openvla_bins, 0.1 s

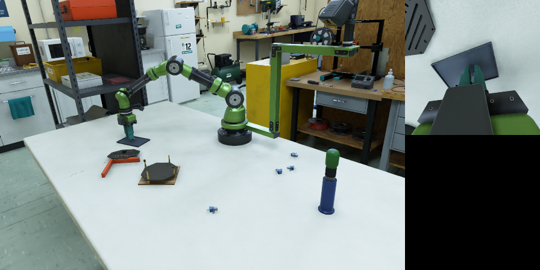R -377 7 1511, 6 92 38, -77 -20 61, 11. Camera 590, -6 -92 -38

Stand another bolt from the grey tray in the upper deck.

129 131 129 129 128 128 31
